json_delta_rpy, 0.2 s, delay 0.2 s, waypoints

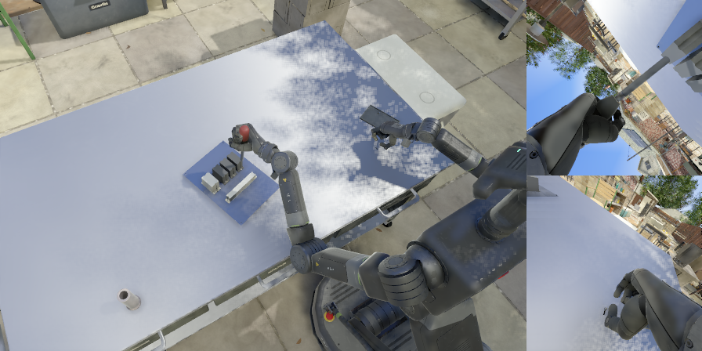R 510 -231 32, 8 18 -98, 97 19 12, 5, tips 18 32 106, 18 62 108, 6 43 74, -10 40 66, -22 39 60. L 691 362 231, 50 86 -4, -86 50 8, 0, tips 35 -63 103, 19 -36 70, 5 -35 70, -9 -31 65, -21 -30 63. Base. Camera 28 654 1244, 41 -28 -87, -50 -86 4

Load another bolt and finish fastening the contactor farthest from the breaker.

{"right": {"position": {"x": 4.5, "y": -0.3, "z": 2.0}, "rotation": {"roll": -1.7, "pitch": 0.2, "yaw": 26.8}, "thumb": {"thumb_x": 0.0, "thumb_y": -0.7, "thumb_z": 0.0}, "index": {"index_x": 0.3, "index_y": 0.1, "index_z": -0.1}, "middle": {"middle_x": 0.4, "middle_y": 0.3, "middle_z": -0.4}, "little": {"little_x": 0.2, "little_y": -0.1, "little_z": 0.0}}, "left": {"position": {"x": -0.3, "y": 0.8, "z": 0.3}, "rotation": {"roll": 0.5, "pitch": 0.4, "yaw": 0.0}, "thumb": {"thumb_x": -0.3, "thumb_y": -1.6, "thumb_z": -1.2}, "index": {"index_x": 1.0, "index_y": -7.8, "index_z": -13.2}, "middle": {"middle_x": 0.0, "middle_y": -10.1, "middle_z": -14.9}, "ring": {"ring_x": -0.9, "ring_y": -11.0, "ring_z": -8.7}, "little": {"little_x": -0.4, "little_y": -11.5, "little_z": -16.4}}, "base": {"forward": 0.1, "left": -0.4, "turn_left": 0.0}}
